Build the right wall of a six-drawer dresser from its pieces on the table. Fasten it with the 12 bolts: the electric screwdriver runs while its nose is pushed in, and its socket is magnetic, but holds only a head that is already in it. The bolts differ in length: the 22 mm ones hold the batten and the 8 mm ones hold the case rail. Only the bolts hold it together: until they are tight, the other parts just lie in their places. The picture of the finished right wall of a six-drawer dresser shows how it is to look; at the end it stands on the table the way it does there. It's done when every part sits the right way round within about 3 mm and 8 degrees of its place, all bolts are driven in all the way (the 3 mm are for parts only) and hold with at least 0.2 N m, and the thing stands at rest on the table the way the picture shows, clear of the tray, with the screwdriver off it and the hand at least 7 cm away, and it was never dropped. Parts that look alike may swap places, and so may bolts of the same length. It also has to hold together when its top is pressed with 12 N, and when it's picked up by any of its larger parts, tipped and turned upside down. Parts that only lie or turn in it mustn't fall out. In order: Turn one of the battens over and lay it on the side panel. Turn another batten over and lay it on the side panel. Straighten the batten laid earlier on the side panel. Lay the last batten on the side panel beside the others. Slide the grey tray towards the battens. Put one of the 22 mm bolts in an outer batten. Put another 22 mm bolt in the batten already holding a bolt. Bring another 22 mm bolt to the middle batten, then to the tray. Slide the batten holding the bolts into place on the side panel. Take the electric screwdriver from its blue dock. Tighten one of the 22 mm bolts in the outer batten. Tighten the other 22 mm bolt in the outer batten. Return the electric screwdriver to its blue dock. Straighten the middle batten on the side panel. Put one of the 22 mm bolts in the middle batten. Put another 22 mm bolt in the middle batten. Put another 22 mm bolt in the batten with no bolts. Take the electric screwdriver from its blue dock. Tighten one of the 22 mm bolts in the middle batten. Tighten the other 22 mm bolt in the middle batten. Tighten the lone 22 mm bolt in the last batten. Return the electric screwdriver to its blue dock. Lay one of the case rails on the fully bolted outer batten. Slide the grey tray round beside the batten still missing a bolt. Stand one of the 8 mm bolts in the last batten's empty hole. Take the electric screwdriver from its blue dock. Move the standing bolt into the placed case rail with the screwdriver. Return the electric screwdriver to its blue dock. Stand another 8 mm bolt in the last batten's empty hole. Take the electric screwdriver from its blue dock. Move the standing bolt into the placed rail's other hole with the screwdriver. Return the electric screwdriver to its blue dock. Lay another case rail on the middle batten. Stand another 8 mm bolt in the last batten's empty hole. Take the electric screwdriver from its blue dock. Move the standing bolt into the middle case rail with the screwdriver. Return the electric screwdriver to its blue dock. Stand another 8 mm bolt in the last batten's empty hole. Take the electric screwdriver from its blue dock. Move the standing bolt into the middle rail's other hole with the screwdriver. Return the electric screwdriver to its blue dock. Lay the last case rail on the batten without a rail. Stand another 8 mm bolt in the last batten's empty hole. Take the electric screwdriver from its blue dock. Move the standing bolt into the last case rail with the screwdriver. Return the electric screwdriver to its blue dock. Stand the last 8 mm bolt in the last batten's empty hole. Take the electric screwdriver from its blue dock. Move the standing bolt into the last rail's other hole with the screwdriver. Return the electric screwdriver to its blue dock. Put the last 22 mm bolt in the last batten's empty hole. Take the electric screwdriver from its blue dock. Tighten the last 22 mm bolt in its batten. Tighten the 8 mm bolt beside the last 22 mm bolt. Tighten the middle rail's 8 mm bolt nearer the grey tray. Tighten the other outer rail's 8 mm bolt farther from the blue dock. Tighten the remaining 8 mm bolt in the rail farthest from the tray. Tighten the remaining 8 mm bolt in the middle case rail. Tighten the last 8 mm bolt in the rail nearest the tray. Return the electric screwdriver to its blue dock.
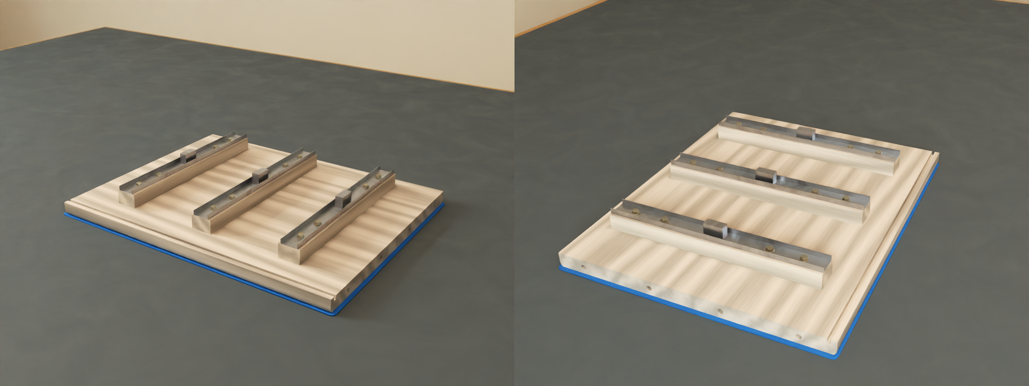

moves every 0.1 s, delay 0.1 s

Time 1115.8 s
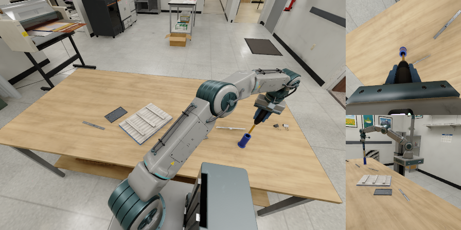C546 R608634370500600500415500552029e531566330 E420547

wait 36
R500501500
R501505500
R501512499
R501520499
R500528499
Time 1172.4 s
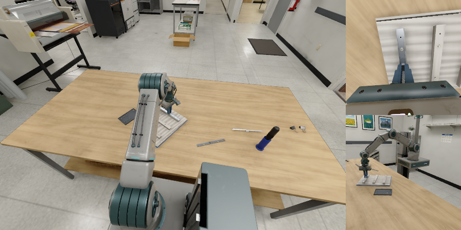C546 R491687432500600500434500425006e480577361 E420547

R500501500
R500501501
R499502502
R500501501
hold
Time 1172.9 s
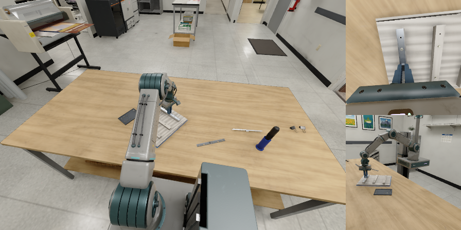C546 R491687432500600500434500425006e480577361 E420547

R501502500
R501501499
hold
R500502499
R499502499
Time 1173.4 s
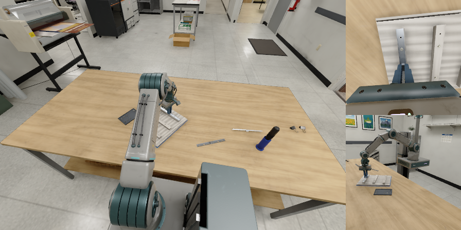C546 R491687432500600500434500425006e480577361 E420547

R498501500
hold
R499502500
R501501499
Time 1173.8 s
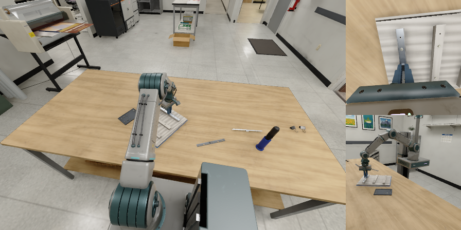C546 R491687432500600500434500425006e480577361 E420547

hold
hold
hold
R501501500
hold
R500502500
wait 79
R500501500
hold
hold
R499502501
R499501500
R500501500
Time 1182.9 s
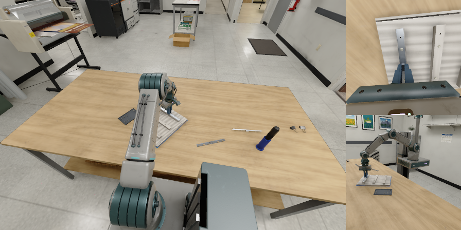C546 R490687432500600500434500425006e480577361 E420547

R500501499
R501502498
hold
R500501499
R499501499
hold
R498502499
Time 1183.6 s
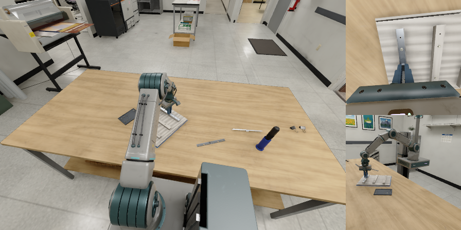C546 R491687432500600500434501425006e480577361 E420547

R499502499
R500501499
R501501499
hold
R501502500
hold
R500501501
R500501502
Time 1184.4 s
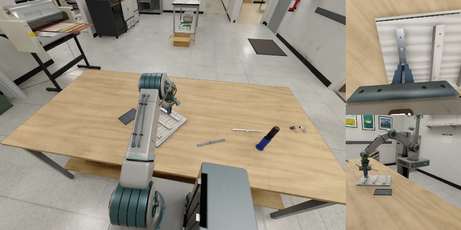C546 R491687432500600500434500425006e480577361 E420547

R500502501
R501501500
hold
R501501499
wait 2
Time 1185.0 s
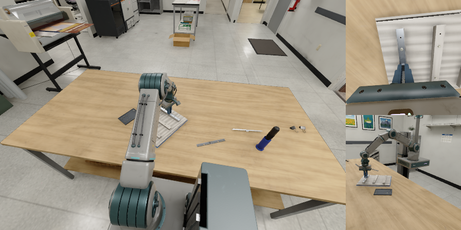C546 R491687432500600500434500425006e480577361 E420547

R500502500
hold
R500501500
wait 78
R500501499500500500507
hold
R500500500
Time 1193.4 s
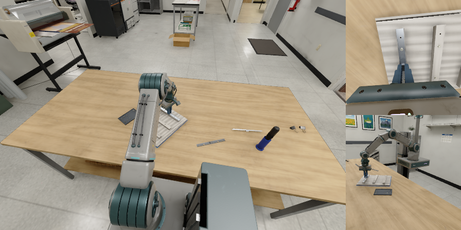C546 R491687432500600500434500425007e480577361 E420547

R500500500500500500507
hold
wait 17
R500500500500500500515
hold
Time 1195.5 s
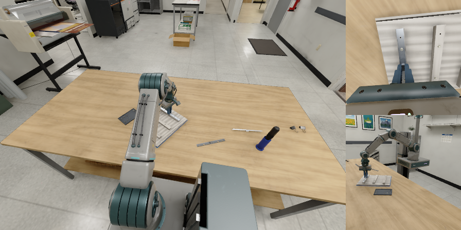C546 R491687432500600500434500425008e480577361 E420547

hold
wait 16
R500498500
R501495500
R500489500
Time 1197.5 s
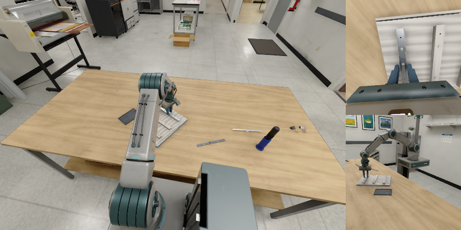C546 R491686432500600500434500425022e480577360 E420547

R500483499
R500478499
R500476499
R500479500
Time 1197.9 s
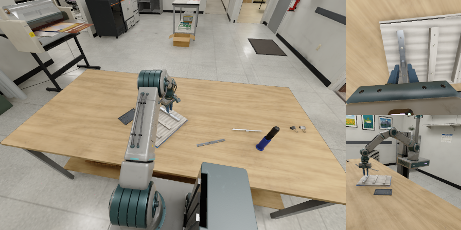C546 R491678432500600501434501425022e479572358 E420547

R500486500
R500493500
R500497500
hold
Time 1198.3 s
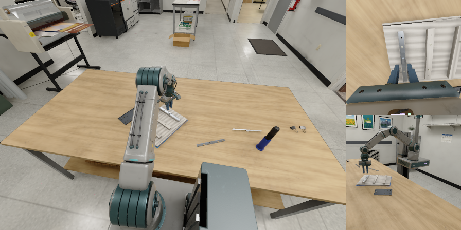C546 R491674432500600500434500425022e479570357 E420547

hold
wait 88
R499500500500501500540
R494500500500504500540
R486500499500508500540
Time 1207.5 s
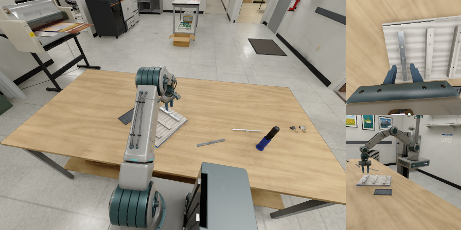C546 R490674432500600500432500427062e479570357 E420547

R473500499500515500540
R462499499500522501534
R451500500499528500500
R446500500499531500500
